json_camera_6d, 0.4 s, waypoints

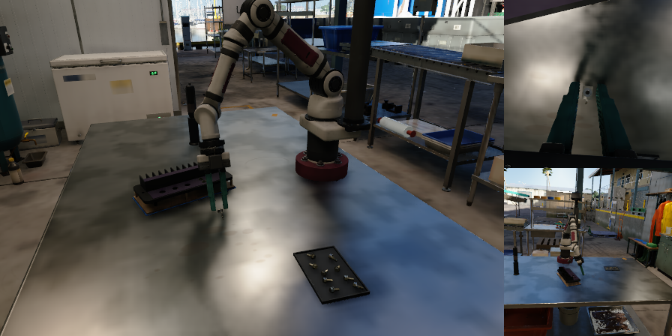R -87 99 938, 12 99 6, 96 -13 26, 21. Camera 480, -2 -92 -40
{"arm": {"position": [-0.087, 0.099, 0.938], "rotation": [-0.261, -0.030, 0.965, 0.958, -0.128, 0.255], "gripper": 0.021}}

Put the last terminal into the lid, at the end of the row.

{"arm": {"position": [-0.087, 0.104, 0.939], "rotation": [-0.261, -0.031, 0.965, 0.958, -0.128, 0.255], "gripper": 0.021}}
